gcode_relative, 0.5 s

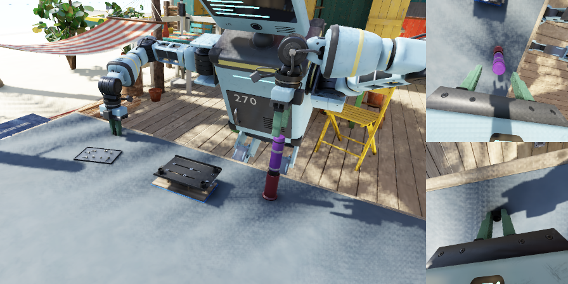R 330 -553 12, 0 -1 -100, -5 100 -1, 19. L 396 164 244, 1 0 -100, -100 0 -1, 64. Base. Camera 1109 324 566, -78 -40 -47, -47 88 4

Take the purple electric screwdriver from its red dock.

T1 G91 G1 X0.6 Y4.0 Z24.4 A0.0 B0.0 C0.0 S8.9
